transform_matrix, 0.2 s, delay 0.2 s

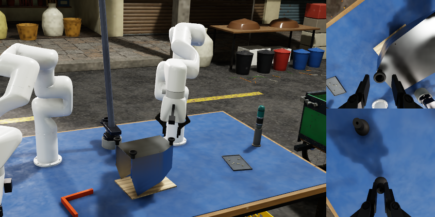R 503 -577 66, 0 1 -100, -98 17 0, 14. L 435 110 243, 0 -3 -100, -51 -86 3, 46. Camera 1767 -600 882, -84 42 -34, 43 90 5
right matrix: -0.174 -0.985 0.004 0.503 -0.985 0.174 0.009 -0.577 -0.010 -0.002 -1.000 0.066; gripper: 0.014
left matrix: 0.861 -0.509 -0.003 0.435 -0.509 -0.860 -0.031 0.110 0.013 0.028 -1.000 0.243; gripper: 0.046

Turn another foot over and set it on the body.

right matrix: -0.221 -0.975 -0.001 0.491 -0.949 0.214 0.232 -0.507 -0.226 0.052 -0.973 0.119; gripper: 0.000
left matrix: 0.814 -0.582 -0.001 0.485 -0.557 -0.779 -0.289 0.065 0.168 0.236 -0.957 0.270
